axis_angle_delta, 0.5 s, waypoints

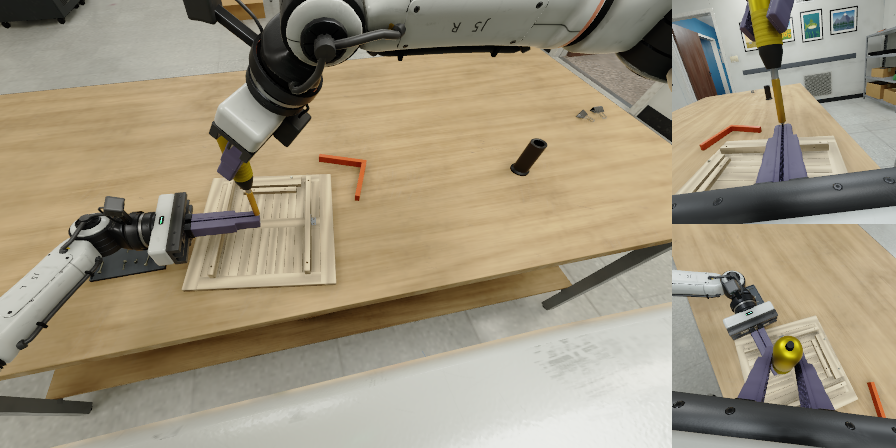R 481 66 252, 34 48 -81, 81 -59 0, 32. L 479 74 108, 0 -99 -11, -100 0 0, 2. Base. Head -12 55. Camera 141 -16 539, 56 -12 -82, -21 -98 0

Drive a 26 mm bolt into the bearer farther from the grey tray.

right position: 0.0 0.0 0.0; rotation: 0.00 -0.01 -1.00 19.6; gripper: 0.0
left position: 0.0 0.0 0.1; rotation: -0.99 -0.16 -0.05 0.2; gripper: 0.0
